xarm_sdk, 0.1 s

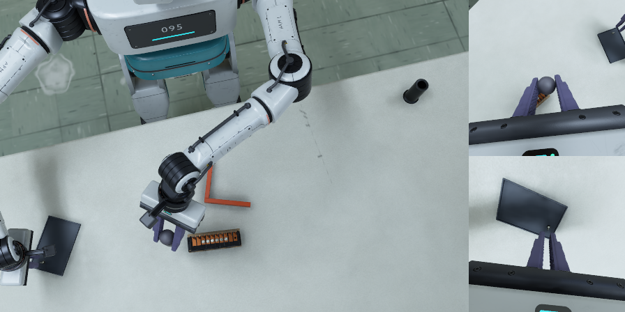R 544 -491 54, -3 -15 -99, 97 -23 0, 11. L 592 -115 231, 34 -28 -90, -63 -78 0, 35. Base. Camera 727 7 1278, -27 7 -96, 22 97 1
right.set_servo_cartesian([543.7, -490.7, 54.4, 179.9, 8.6, 76.8])
right.set_gripper_position(74)
left.set_servo_cartesian([592.1, -114.7, 230.7, -180.0, -26.1, -39.2])
left.set_gripper_position(235)
base.move(0.0, 0.0, 0.0)

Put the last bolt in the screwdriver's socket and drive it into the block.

right.set_servo_cartesian([542.2, -499.9, 47.2, 179.9, 9.9, 76.0])
left.set_servo_cartesian([591.5, -114.5, 232.1, -180.0, -26.2, -39.1])
left.set_gripper_position(172)
base.move(-0.2, 0.0, 0.0)
